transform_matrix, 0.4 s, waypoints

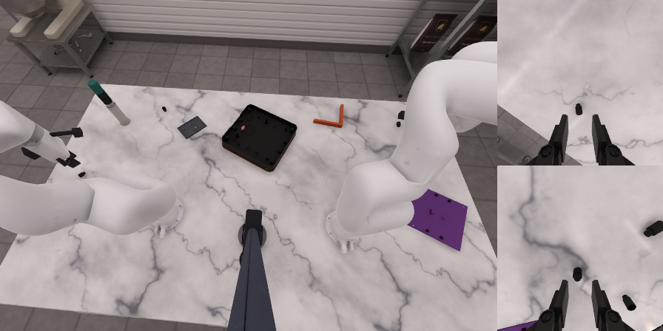R 419 -622 67, 0 0 -100, 70 -71 0, 32. L 207 696 114, 1 -1 -100, -70 -71 0, 32. Camera -98 5 787, 44 4 -90, 8 -100 0
right matrix: 0.711 0.703 0.003 0.419 0.703 -0.711 0.001 -0.622 0.003 0.001 -1.000 0.067; gripper: 0.032
left matrix: 0.710 -0.704 0.007 0.207 -0.704 -0.710 -0.008 0.696 0.010 0.001 -1.000 0.114; gripper: 0.032

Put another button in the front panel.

right matrix: 0.711 0.704 0.004 0.419 0.704 -0.711 0.002 -0.622 0.004 0.001 -1.000 0.067
left matrix: 0.709 -0.705 0.003 0.197 -0.705 -0.709 -0.003 0.709 0.004 0.000 -1.000 0.071
